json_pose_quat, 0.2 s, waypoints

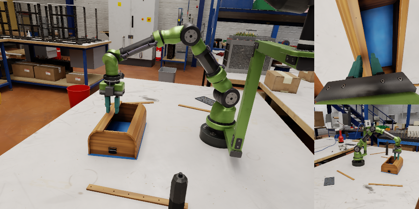R 472 113 129, 0 0 -100, -99 -11 0, 27. Camera 163 890 493, 14 -92 -37, -98 -18 7
{"arm": {"position": [0.472, 0.113, 0.129], "rotation": [0.000, -0.745, 0.667, 0.002], "gripper": 0.027}}

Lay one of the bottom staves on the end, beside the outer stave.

{"arm": {"position": [0.470, 0.118, 0.146], "rotation": [0.000, -0.760, 0.650, 0.002]}}
